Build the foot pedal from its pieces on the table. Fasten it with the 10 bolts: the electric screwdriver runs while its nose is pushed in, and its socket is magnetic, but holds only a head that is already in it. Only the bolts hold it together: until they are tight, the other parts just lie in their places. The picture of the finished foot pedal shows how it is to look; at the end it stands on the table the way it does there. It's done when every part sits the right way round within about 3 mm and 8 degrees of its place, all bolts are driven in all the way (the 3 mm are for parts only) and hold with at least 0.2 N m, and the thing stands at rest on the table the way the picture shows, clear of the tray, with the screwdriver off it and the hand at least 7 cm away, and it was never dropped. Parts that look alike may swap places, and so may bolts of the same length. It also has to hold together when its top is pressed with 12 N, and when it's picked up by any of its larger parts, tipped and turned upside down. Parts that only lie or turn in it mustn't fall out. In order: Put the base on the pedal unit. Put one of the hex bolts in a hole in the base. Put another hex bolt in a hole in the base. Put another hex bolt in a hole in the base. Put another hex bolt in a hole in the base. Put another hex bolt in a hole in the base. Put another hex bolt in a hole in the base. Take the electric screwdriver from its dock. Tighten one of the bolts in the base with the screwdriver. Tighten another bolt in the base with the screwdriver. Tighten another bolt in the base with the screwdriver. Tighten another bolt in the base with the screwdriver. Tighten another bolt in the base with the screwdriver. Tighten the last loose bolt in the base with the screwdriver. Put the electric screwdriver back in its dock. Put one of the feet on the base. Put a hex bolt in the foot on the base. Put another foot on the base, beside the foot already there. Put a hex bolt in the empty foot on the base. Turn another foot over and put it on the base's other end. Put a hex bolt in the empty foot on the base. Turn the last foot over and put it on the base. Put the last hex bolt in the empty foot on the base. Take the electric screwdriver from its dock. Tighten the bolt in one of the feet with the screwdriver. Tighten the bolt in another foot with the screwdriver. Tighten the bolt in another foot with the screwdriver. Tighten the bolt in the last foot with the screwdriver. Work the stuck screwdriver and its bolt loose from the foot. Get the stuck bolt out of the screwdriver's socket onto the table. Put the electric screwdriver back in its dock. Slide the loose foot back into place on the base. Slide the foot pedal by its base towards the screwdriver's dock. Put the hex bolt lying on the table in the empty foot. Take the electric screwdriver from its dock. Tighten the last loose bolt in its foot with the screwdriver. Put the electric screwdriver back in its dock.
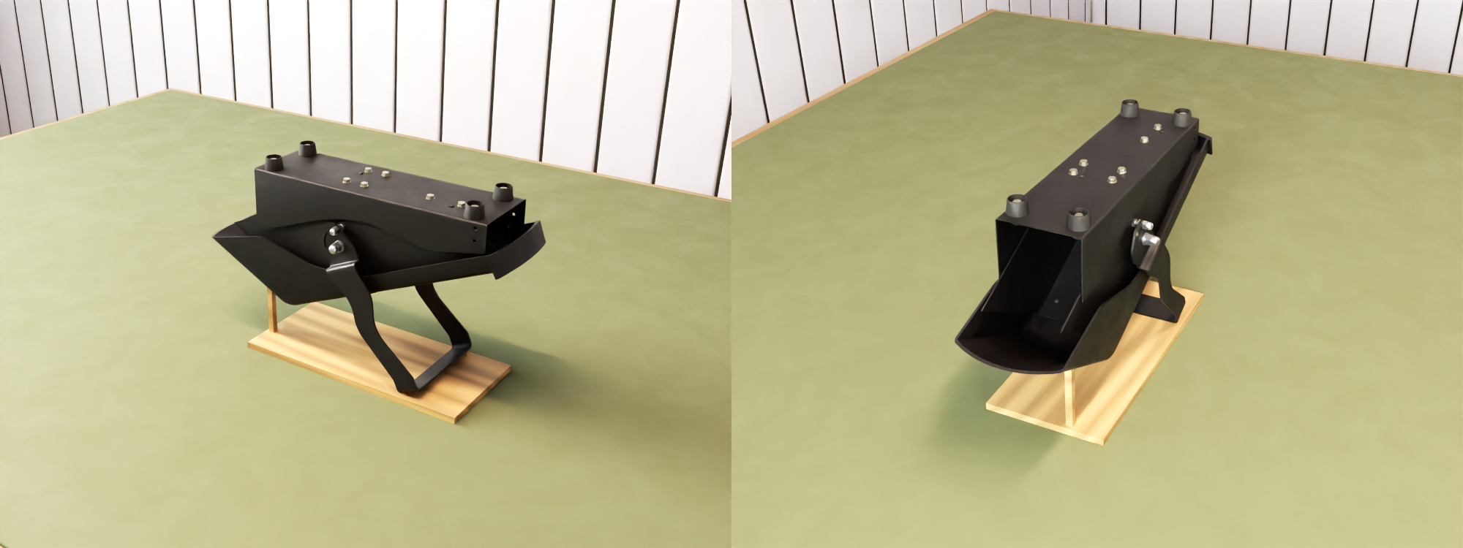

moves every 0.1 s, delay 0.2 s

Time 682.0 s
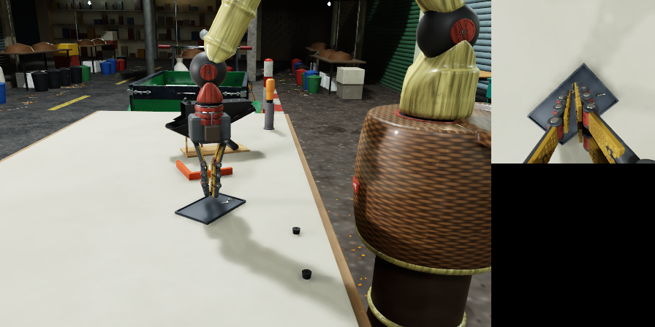C518 R476590477502600498597499524006e536432482

hold
hold
hold
hold
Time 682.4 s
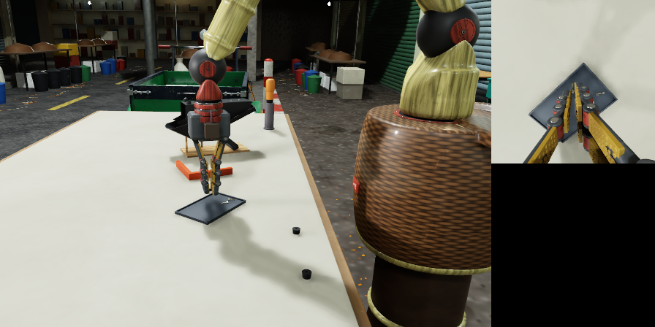C518 R476589477502600498597498524006e536431483

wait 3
R501497502500502500500
R502493507500505500500
R502489516500511500500
R503486527499520500500
R503486537500529500500
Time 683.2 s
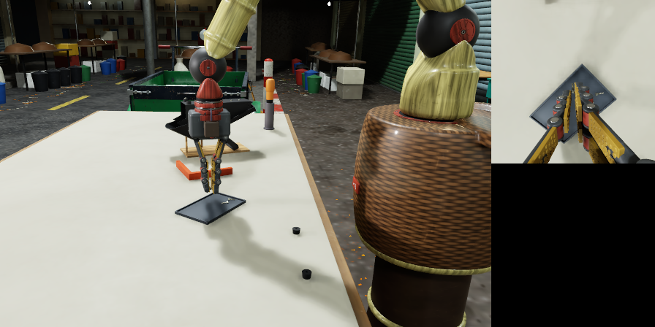C518 R476587479502600498598498520006e537430483

R504487546500534500500
R505489551500537500500
R506491554500539500500
R506495554501539499500
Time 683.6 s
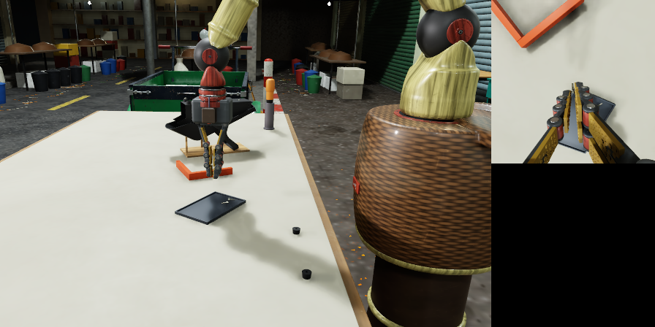C518 R478583495501600497598499480006e540427491

R505499553501538499500
R504503548501534500500
R505507538501527500500
R504509526501519500500
